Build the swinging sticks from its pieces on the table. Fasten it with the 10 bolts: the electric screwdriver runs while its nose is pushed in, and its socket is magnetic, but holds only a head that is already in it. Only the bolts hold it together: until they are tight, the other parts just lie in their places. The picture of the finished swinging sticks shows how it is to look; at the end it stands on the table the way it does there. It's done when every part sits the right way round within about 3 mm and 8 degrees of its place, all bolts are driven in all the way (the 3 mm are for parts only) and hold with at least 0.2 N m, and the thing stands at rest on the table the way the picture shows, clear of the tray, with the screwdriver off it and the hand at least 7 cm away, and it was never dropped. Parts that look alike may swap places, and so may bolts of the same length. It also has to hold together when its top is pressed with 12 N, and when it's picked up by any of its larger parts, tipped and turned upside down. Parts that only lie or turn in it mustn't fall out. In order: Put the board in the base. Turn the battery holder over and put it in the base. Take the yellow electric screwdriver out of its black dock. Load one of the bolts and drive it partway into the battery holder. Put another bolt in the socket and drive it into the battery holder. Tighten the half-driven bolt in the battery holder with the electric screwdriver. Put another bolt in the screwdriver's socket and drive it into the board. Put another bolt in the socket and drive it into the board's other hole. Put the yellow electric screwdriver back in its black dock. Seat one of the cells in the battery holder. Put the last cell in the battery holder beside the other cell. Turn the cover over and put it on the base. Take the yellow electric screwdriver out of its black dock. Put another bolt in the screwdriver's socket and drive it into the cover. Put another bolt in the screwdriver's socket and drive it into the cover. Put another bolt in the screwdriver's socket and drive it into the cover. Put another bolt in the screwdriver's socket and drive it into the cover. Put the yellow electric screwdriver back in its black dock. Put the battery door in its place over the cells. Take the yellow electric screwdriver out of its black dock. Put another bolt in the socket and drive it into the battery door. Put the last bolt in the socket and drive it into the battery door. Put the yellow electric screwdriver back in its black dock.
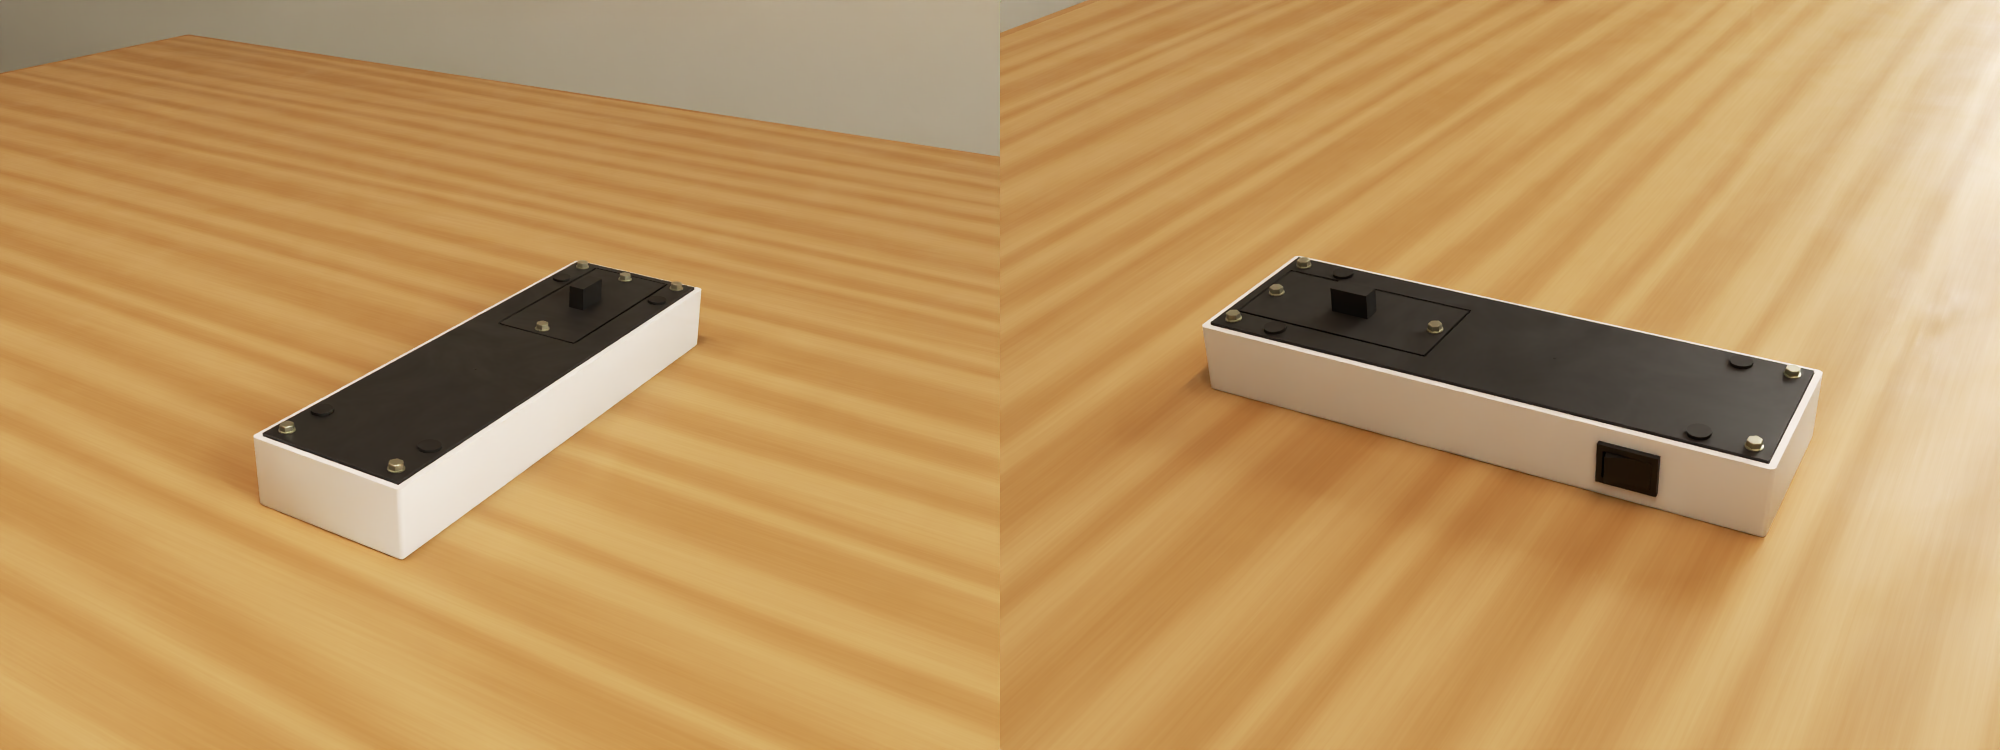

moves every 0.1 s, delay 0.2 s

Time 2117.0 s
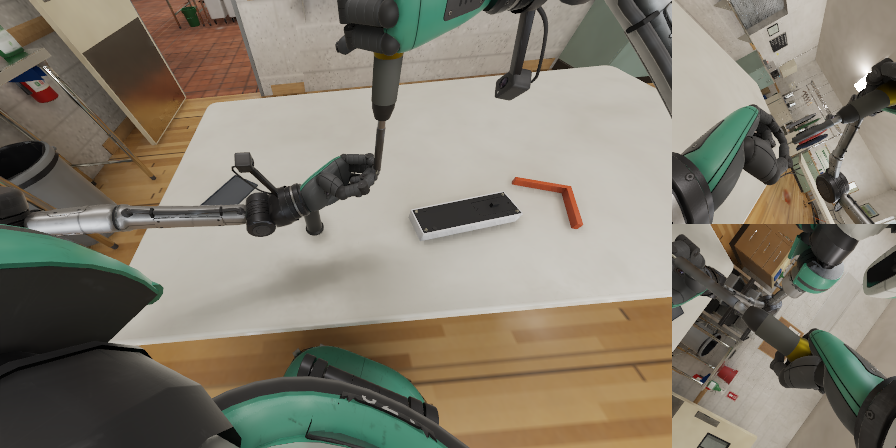C555 R496516324421509560440507420000t535561604i520535571m505535571r491530566l479529564e592551260 L511563313587474459458500409000t518460606i519448608m506457572r490460564l479461558e385549284 E520546

hold
hold
hold
R500499500i502509486
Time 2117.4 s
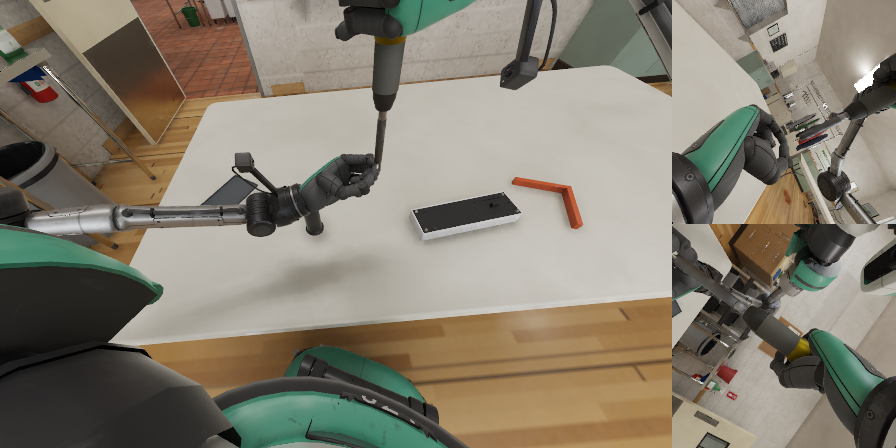C555 R496514324421509560440507420000t535561604i520535571m505535571r491530566l479529564e591550261 L511563313587474459458500409000t518460606i519448608m506457572r490460564l479461558e385549284 E520546

Rl499509484
hold
R500499499
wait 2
Ri501509486
hold
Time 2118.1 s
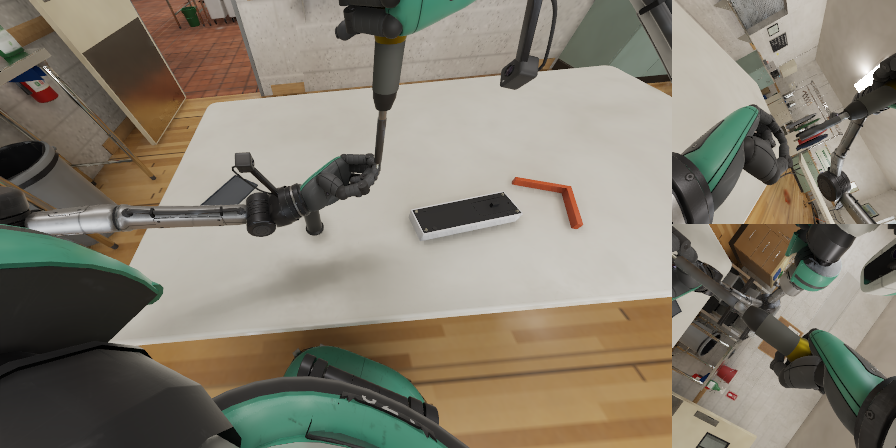C555 R496514324421509560440507420000t535561604i520535571m505535571r491530566l478529564e591550261 L511563313587474459458500409000t518460606i519448608m506457572r490460564l479461558e385549284 E520546

hold
hold
hold
hold
Rr499513486l500510484
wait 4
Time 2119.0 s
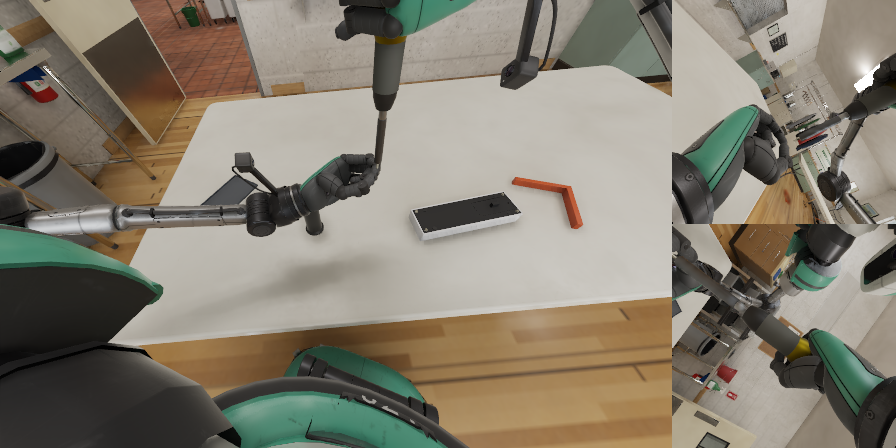C555 R496514324421509560440507420000t535561604i520535571m505535571r491530566l479529564e591550261 L511563313587474459458500409000t518460606i519448608m506457572r490460564l479461558e385549284 E520546

hold
hold
hold
hold
hold
Rm500510483
hold
hold
hold
hold
Rr498513487
hold
hold
hold
hold
hold
Ri501509485
Rl499509484
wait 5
Rm499510484
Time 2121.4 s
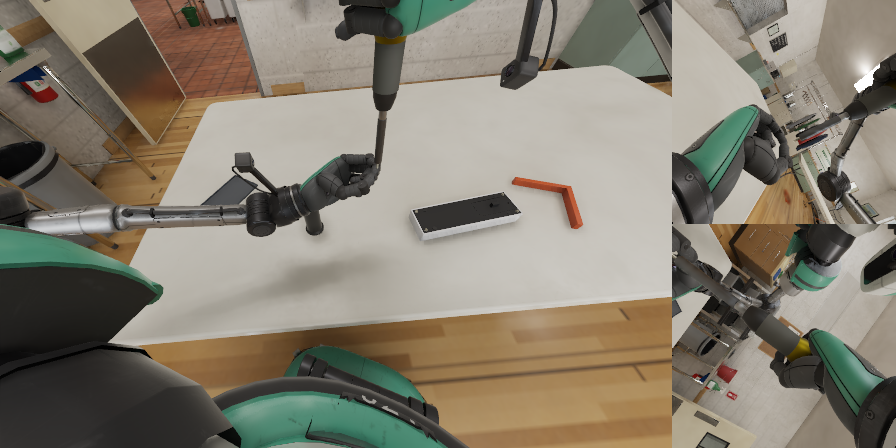C555 R496514324421509560440507420000t535561604i520535571m506535571r491530566l478529564e591550261 L511563313587474459458500409000t518460606i519448608m506457572r490460564l479461558e385549284 E520546

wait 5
Rl500510484
L499500500t500497499i500503499
R501498500 L496499501t501491495i502508495m500499499r500500499l500499499
R505497501 L492499504t501489493i502510493r500500498
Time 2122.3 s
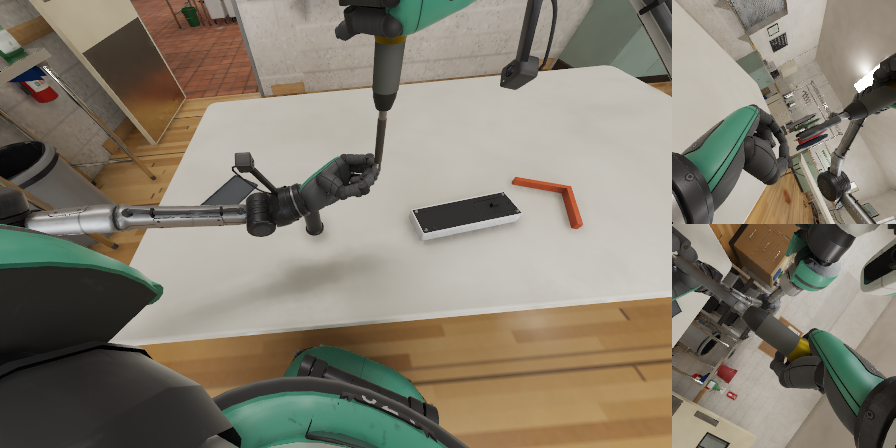C555 R496514324421509560440507420000t535561604i520535571m505535571r491530566l478529564e591550261 L511563313587474459458500409000t518460606i519448608m506457572r490460564l479461558e385549284 E520546

R513496504500503499500 L485499507t501494496i501505496r500500499
R522496507500505499500 L479500510t500499498i500499499m500500502r500500502l500500501
R533497510500507500500m499510483 L474500512t500508502i499490501m500500503r500500502l500500502
R541500511500509500500 L473500512t500503501i499495501r500500502
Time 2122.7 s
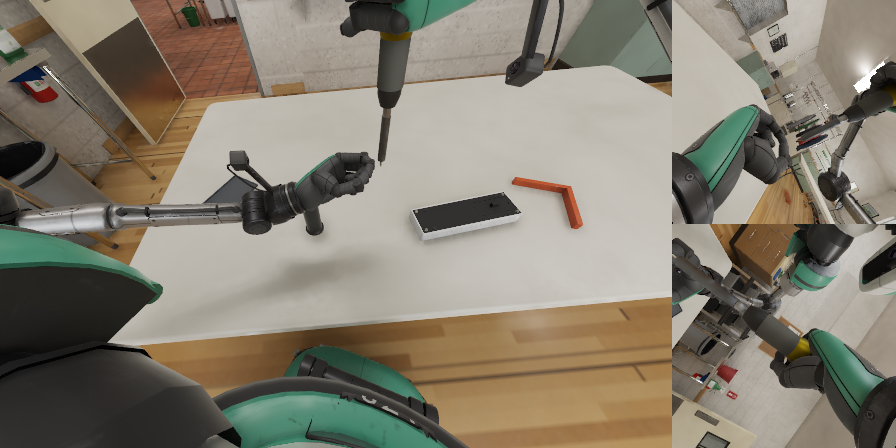C555 R498513325422509561439508421000t535561604i520535571m505535571r491530566l479529564e592549260 L507563315587474459458500409000t518459606i519449607m506456571r490460563l478460557e384547283 E520546

R545505513500510500500 L473500512t500508501i499492501m500500502r500500502
R545510513499510500500 L475500511t500510501i499490500l500501501
R543517514499509500500 L477500510i499491500
R541524513500509499500 L481500508t500502499i500498500l501501501
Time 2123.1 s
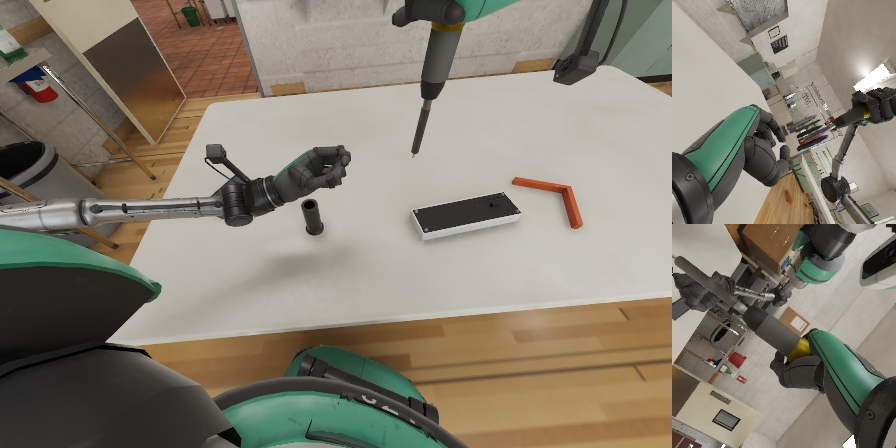C555 R514514330429508570430508429000t535561604i520535571m505535571r491530566l479529564e599550254 L497563320588474459458500409000t518464607i518442608m506456574r490460565l478460559e380542279 E520546

R540529513500509499500 L487500506t499503499i499497500
R539531512500509499500 L492500503
R539531512499509500500 L496500501
R539531512499509500500m500510483 Lt500502500
